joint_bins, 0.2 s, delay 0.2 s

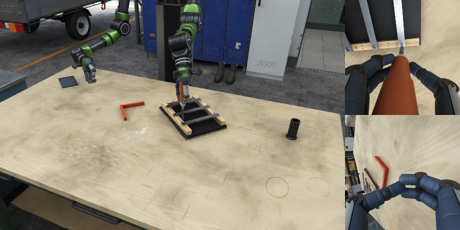R joints 21 11 67 93 -82 69, 611 -191 90, 46 64 -62, -20 -60 -77, 0, tips 0 -4 129, 12 4 130, -12 3 130. L joints 12 44 53 -18 -61 -151, 759 399 178, 0 0 -100, 79 61 0, 19, tips 0 17 144, 12 -20 146, -12 -19 146. Torso joints 658. Base. Camera 1759 776 764, -78 -33 -53, -39 92 0

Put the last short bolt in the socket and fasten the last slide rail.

128 128 128 128 128 128 0 128 128 128 128 128 128 128 128 128 129 127 127 128 130 128 9 128 128 128 128 128 128 128 128 128 128 128 128 128
